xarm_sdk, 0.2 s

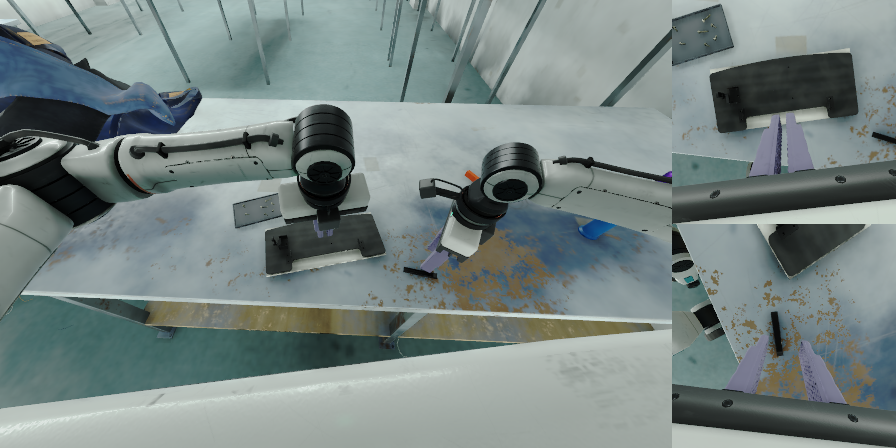R 359 -249 74, 5 4 -100, 82 -58 2, 45. L 413 -11 141, 26 2 -97, 10 -100 1, 8. Base. Head -6 54. Camera 143 -8 531, 59 -6 -81, -10 -99 0
right.set_servo_cartesian([358.9, -249.0, 73.8, 178.8, -3.4, 54.7])
right.set_gripper_position(296)
left.set_servo_cartesian([412.7, -11.5, 141.0, 179.6, -15.1, 5.6])
left.set_gripper_position(53)
base.move(0.0, 0.0, 0.0)
head.move(-6.0, 54.0)

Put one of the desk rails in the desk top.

right.set_servo_cartesian([356.9, -232.7, 57.2, 179.5, -0.7, 66.2])
left.set_servo_cartesian([412.2, -11.4, 140.8, 179.9, -14.9, 5.7])
left.set_gripper_position(60)
